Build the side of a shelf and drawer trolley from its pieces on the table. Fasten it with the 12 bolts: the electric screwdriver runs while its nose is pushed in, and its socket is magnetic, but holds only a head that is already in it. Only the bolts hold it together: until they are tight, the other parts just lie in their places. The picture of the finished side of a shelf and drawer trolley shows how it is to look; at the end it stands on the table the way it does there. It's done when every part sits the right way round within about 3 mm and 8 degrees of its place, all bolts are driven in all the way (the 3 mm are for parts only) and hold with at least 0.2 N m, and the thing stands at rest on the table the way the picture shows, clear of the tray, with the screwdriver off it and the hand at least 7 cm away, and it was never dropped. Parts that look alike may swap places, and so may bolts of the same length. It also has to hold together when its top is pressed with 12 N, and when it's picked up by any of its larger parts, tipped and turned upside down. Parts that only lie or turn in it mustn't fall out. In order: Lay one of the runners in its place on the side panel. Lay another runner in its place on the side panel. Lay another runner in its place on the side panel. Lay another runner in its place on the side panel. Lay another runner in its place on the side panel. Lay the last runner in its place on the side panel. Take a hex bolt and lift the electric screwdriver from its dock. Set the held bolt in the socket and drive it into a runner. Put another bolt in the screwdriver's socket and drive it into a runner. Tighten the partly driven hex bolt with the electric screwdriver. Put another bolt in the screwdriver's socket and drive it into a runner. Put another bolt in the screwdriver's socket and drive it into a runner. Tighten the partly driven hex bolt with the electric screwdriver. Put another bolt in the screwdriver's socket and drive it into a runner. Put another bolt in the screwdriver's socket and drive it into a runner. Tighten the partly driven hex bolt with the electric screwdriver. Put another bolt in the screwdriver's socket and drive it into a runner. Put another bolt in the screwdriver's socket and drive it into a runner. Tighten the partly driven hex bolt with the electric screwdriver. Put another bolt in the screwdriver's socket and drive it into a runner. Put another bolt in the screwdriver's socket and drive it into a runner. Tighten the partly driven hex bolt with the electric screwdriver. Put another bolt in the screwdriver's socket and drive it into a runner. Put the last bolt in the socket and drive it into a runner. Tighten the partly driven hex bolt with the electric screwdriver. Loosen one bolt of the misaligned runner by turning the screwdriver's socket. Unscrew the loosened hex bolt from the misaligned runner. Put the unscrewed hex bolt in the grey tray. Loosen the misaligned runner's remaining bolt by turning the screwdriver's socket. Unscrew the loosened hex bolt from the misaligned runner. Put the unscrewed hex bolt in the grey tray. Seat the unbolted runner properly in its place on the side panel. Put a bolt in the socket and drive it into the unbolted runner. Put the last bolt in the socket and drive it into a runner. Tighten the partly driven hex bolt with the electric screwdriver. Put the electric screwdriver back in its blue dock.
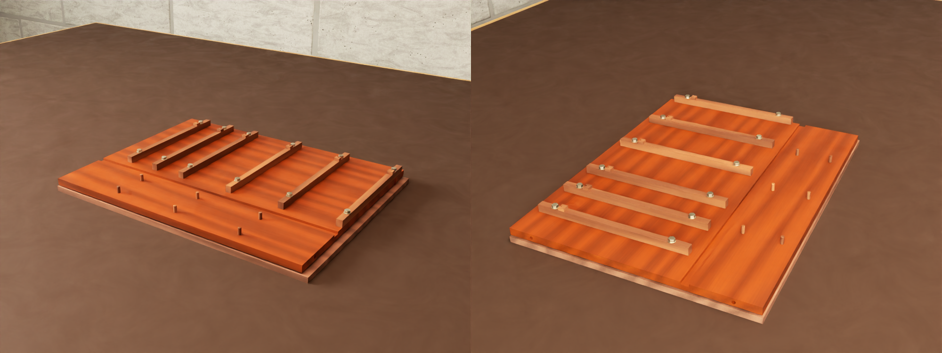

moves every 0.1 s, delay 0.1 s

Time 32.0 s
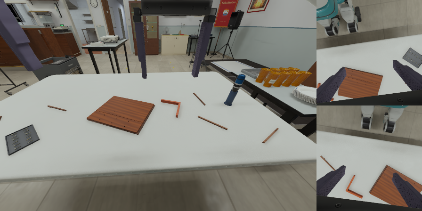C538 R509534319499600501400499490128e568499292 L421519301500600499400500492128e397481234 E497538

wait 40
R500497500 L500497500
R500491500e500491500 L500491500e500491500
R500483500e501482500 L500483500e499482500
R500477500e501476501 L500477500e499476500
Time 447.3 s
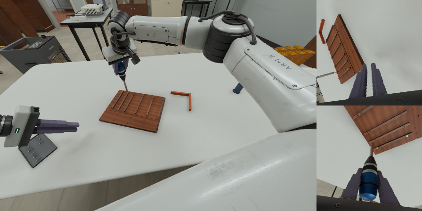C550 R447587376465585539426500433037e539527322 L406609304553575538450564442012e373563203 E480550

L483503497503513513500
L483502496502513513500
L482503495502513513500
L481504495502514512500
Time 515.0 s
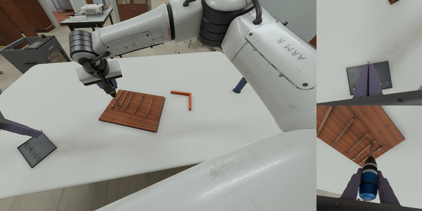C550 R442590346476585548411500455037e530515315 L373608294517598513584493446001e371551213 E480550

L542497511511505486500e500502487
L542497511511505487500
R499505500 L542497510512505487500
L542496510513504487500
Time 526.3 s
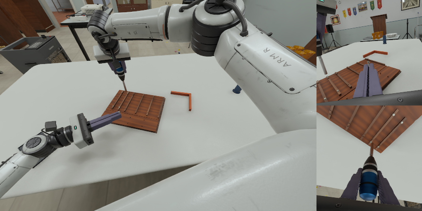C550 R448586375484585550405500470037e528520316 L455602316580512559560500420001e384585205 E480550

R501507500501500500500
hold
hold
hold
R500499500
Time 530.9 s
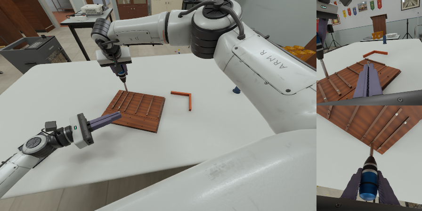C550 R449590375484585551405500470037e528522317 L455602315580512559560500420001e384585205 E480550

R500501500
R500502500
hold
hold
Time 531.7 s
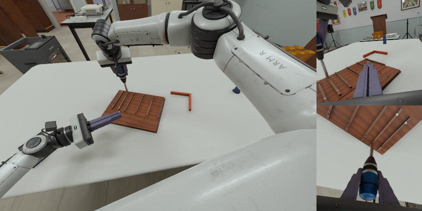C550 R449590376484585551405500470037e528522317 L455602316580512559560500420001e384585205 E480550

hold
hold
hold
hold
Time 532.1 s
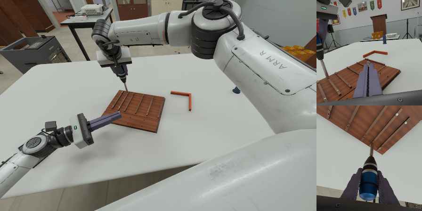C550 R449590376484585551405500470037e528522317 L455602316580512559560500420001e384585205 E480550

hold
hold
hold
hold
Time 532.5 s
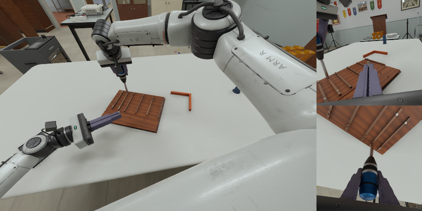C550 R449590376484585551405500470037e528522317 L455602316580512559560500420001e384585205 E480550

hold
hold
hold
hold
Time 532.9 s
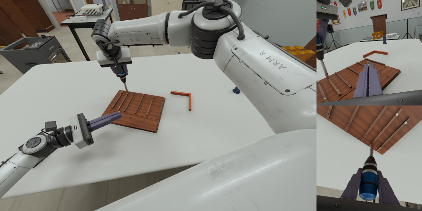C550 R449590376484585551405500470037e528522317 L455602316580512559560500420001e384585205 E480550

hold
hold
hold
hold
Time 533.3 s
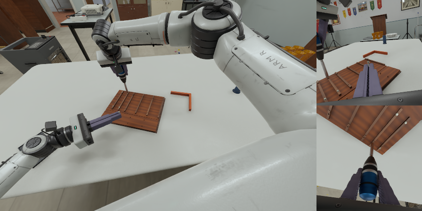C550 R449590376484585551405500470037e528522317 L455602316580512559560500420001e384585205 E480550

hold
hold
hold
hold
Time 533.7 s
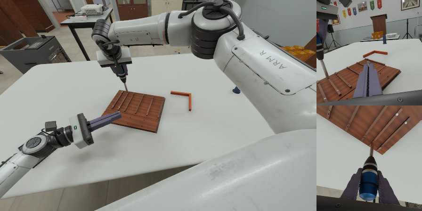C550 R449590376484585551405500470037e528522317 L455602316580512559560500420001e384585205 E480550

hold
hold
hold
hold
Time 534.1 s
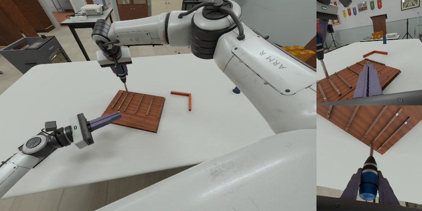C550 R449590376484585551405500470037e528522317 L455602316580512559560500420001e384585205 E480550

hold
hold
R500503500
R499505500
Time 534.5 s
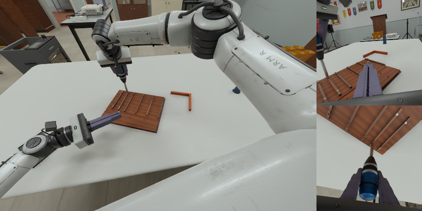C550 R449590376484585551405500470037e528522317 L455602316580512559560500420001e384585205 E480550

R499506500
R499507501
R499508501
R500507500
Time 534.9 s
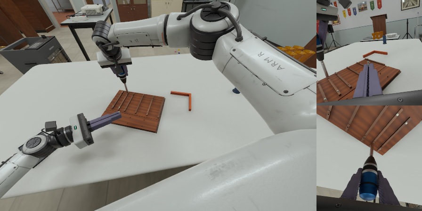C550 R449591376485585551405501470037e527523317 L455602316580512559560500420001e384585205 E480550

hold
hold
hold
hold
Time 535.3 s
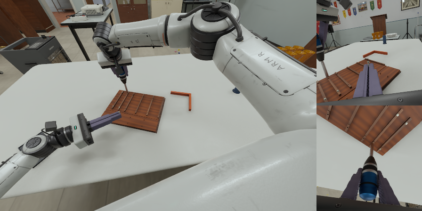C550 R449592376484585551405500470037e528523317 L455602316580512559560500420001e384585205 E480550

hold
hold
R500506500
hold
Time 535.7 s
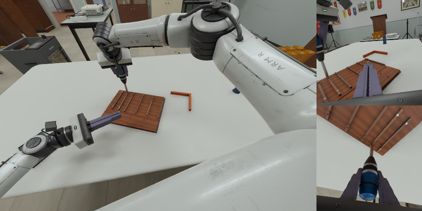C550 R449592376484585551405500470037e528523317 L455602316580512559560500420001e384585205 E480550

hold
hold
hold
hold
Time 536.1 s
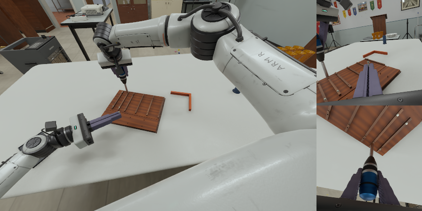C550 R449592376484585551405500470037e528523317 L455602316580512559560500420001e384585205 E480550

hold
hold
hold
hold
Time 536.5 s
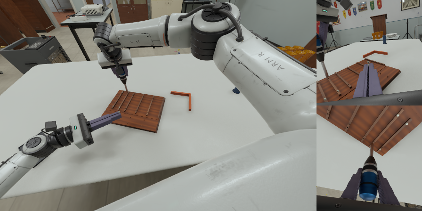C550 R449592376484585551405500469037e528523317 L455602316580512559560500420001e384585205 E480550

hold
hold
hold
hold
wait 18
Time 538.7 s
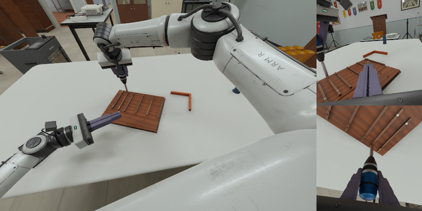C550 R449592376484585551405500470037e528523317 L455602316580512559560500420001e384585205 E480550

hold
hold
hold
hold
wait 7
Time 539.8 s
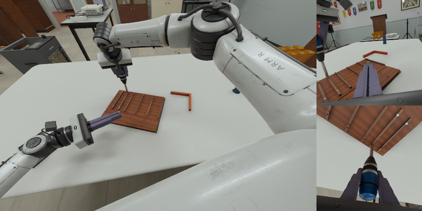C550 R449592376484585551405500470037e528523317 L455602316580512559560500420001e384585205 E480550

hold
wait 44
R500505500501500500500
R500502496504500500500
R501498491509500501500
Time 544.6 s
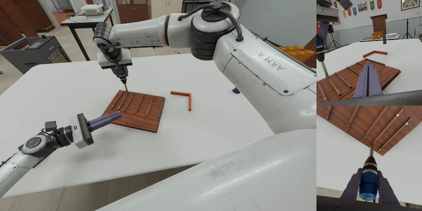C550 R449592376484584551405500470037e528523317 L455602316580512559560500420001e384585205 E480550

R501498487513500501500
R501500486514500502500
R501502486514500502500e498488495
R501503486514500502500
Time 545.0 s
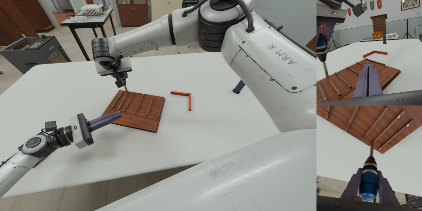C550 R450591370482573566405504470037e531517317 L455602316580512559560500420001e384585205 E480550

R501502488513500502500
R500500490510500502500
R500494495506500501500
R500488497
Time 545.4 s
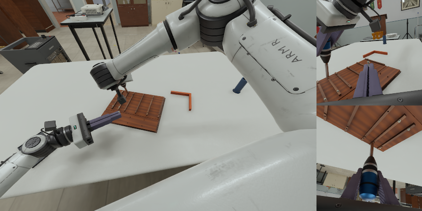C550 R450591365480559578404507471037e528514314 L455601316580512559560500420001e384585205 E480550

R502482490497503501500
R504479478493506501500
R504475466491509500500
R505473459490510500500
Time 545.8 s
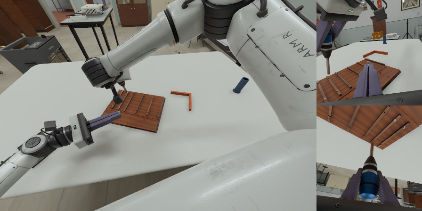C550 R451585360483562577403505475037e529509313 L455601315580512559560500420001e384584205 E480550

R506471455489510501500
R507471455489511501500
R506471456489511500500
R505472458489511500500
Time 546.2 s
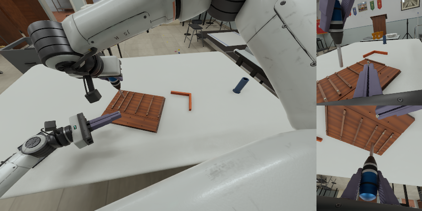C550 R455572340494574567400501490037e528501308 L455601316580512559560500420001e384585205 E480550

R506477462490510501500
R505483467491508501500
R504496479494505500500
R502508490497503500500
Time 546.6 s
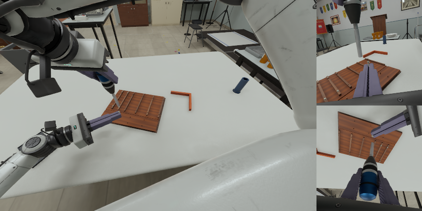C550 R457562323503583555400500505037e526496304 L455601316580512559560500420001e384585205 E480550

R501509496
hold
hold
hold
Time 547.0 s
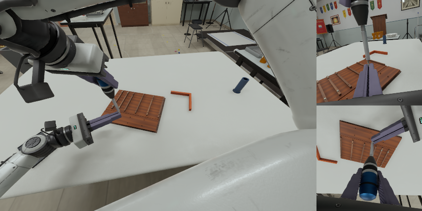C550 R458565320504585553400500507037e526497304 L455601315580512559560500420001e384584205 E480550

hold
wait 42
R500500500
hold
R499501500
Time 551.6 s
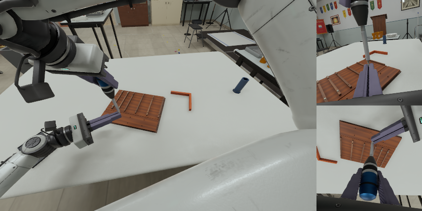C550 R458565320504585553400500507037e526497304 L455601316580512559560500420001e384585205 E480550

R499502500500499500500
R499503500500497500500
R499502500500495500500
R499501500500493500500
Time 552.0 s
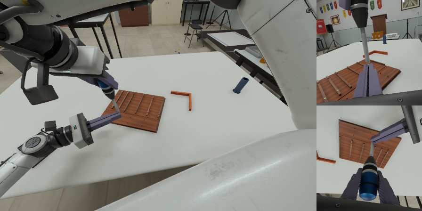C550 R457566321503585553400500504037e526498305 L455602315580512559560500420001e384585205 E480550

R499501499500488500500
R498501500500483500500
R498500500500482500500
R498500499500482500500
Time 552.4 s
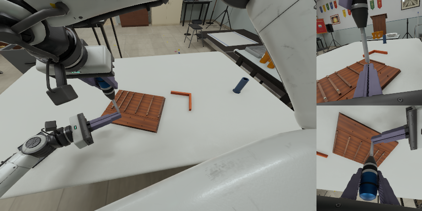C550 R457567321491585553401500483037e531498308 L455602316580513559560500420001e384584205 E480550

R497501498500481500500
R497501499500481499500
R498501499499482499500
R498500498500482500500
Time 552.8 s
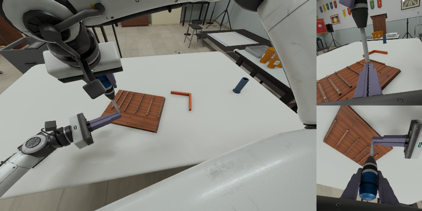C550 R456567321477585548410500456037e539500312 L455602315580513559560500420001e384584205 E480550

R498500498500481500500e519504507
R498500498500481500500
R499501499500482500500
R498501499500482500500
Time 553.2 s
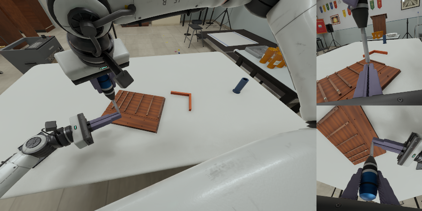C550 R455567320463584539427500432037e548502315 L455602316580513559560500420001e384585205 E480550

R498500498500482500500
R498500497500482500500
R498500497500481500500
R498500497500482500500
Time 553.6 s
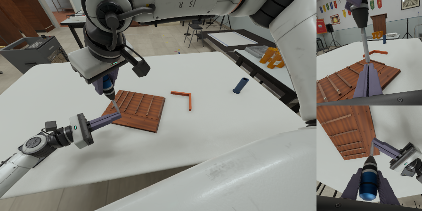C550 R454567320454584527449500414037e555507319 L455602315580513559560500420001e384585205 E480550

R499500498500485500500
R499500499500488500500
R500500501500499500500
R501500502500510500500
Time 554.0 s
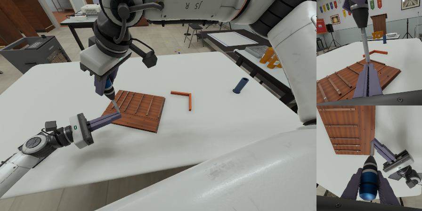C550 R453567320450585517467500405037e559512320 L455602316580513559560500420001e384585205 E480550

R500500500501509500500
R500500500
hold
hold
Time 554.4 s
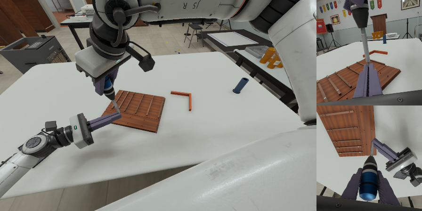C550 R454567320452585523458501409037e558510320 L455602316580513559560500420001e384585205 E480550

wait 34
R500499500
R501498500
R501498500500501500500
R500500500500503500500
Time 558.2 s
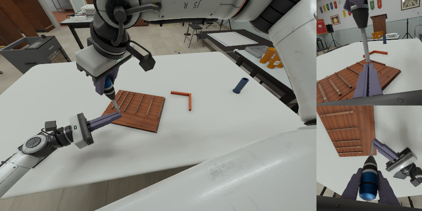C550 R454567320452585522458500409037e558510320 L455602316580512559560500420001e384585205 E480550

R500501500500505500500
R500501500500507500500
R501501501500512500500
R501500501500517500500e487487493
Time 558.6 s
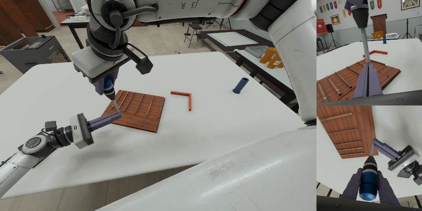C550 R454567320454585527450500414037e556509319 L455602315580513559560500420001e384585205 E480550

R502500501500518500500
R502499501500518500500
R502500502500519500500
R502499502500519500500
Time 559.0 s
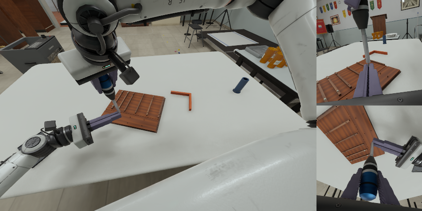C550 R455567320464585539428501431037e550503316 L455601315580512559560500420001e384584205 E480550

R502499502500518500500
R503499501500518500500
R503499501500519500500
R503499501500519500500
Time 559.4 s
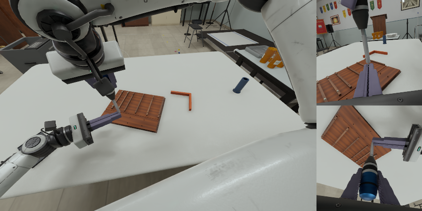C550 R456567321476585548411501455037e542500313 L455601315580512559560500420001e384584205 E480550

R503500500500518500500
R503500500500518500500
R503499500500518500500
R502499500500518500500
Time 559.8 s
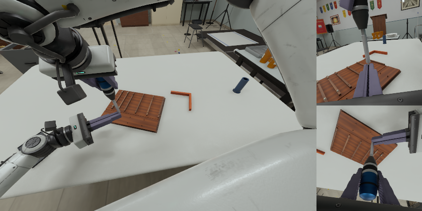C550 R457567321491585552402501482037e533498309 L455601315580512559560500420001e384584205 E480550

R502499500500519500500
R503499499500518500500
R502499499500515501500
R502499499500511501500
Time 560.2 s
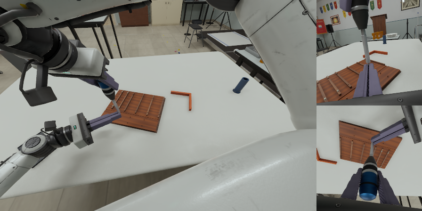C550 R458567320506585553401501510037e525498305 L455601315580512559560500420001e384584205 E480550

R500499499500501500500
R498500500500491500500
R499499500500491500500
hold
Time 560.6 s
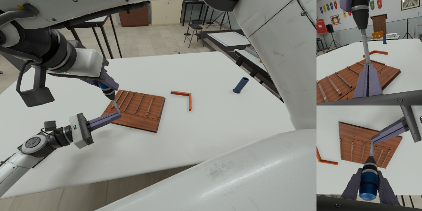C550 R458567320505584553400500509037e524498304 L455601316580512559560500420001e384584205 E480550

hold
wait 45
L500500500500500500515
L500500500500500500510
hold
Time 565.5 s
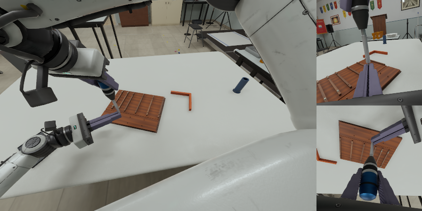C550 R458567320504584553400501507037e525498305 L455601316580512559560500420001e384584205 E480550

hold
hold
hold
hold
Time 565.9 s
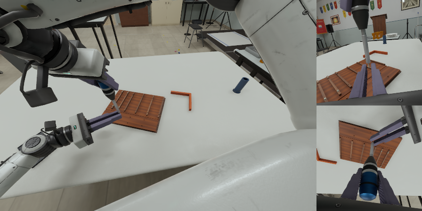C550 R458567320504584553400501507037e525498305 L455601316580512559560500420011e384584205 E480550

R503499503 L496499497
R507498509500499500500 L488498492
R505503517 L477500489497500503500
R498512526500498500500e504507507 L467503489492500506503e483471490
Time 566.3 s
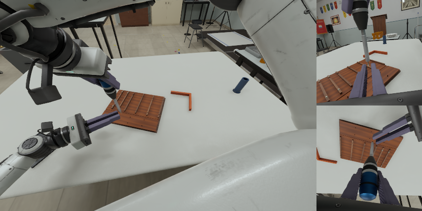C550 R459567322504584554400501507037e527498306 L453601314580512559560500420011e383583203 E480550

R492520534500497500500 L461505492489500509500
R489524538500497500500 L459506495487499511500
R490524534500497500500 L460507496486498512495
R493522525501497501500 L460507496486498512494
